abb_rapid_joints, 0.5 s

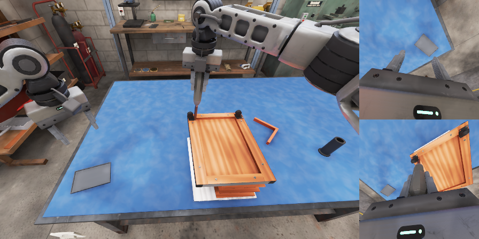R joints 95 12 -87 60 -88 96 -120, 552 -67 1095, 1 1 -100, -22 -98 -1, 29. L joints 51 58 -40 116 79 -113 92, 387 286 1050, 0 0 -100, -70 71 0, 70. Torso joints 490. Base. Head 0 45. Camera 121 0 1366, 71 0 -71, 0 -100 0
T_ROB_R: MoveAbsJ [95.1,12.2,-86.5,59.6,-88.0,96.2,-120.0], vmax, fine, tool0;
T_ROB_R: g_MoveTo 28.8;
T_ROB_L: MoveAbsJ [51.5,58.3,-39.5,116.2,79.0,-112.6,91.8], vmax, fine, tool0;
T_ROB_L: g_MoveTo 69.9;
Set_torso [490.0];
Set_base [0.0,0.0,0.0];
Set_head [-0.1,45.0];

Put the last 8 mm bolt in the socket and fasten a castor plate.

T_ROB_R: MoveAbsJ [94.6,12.2,-86.7,59.6,-88.1,95.9,-120.1], vmax, fine, tool0;
T_ROB_R: g_MoveTo 0.0;
T_ROB_L: MoveAbsJ [51.6,58.2,-39.6,116.1,79.0,-112.7,91.7], vmax, fine, tool0;
Set_head [-0.2,45.0];
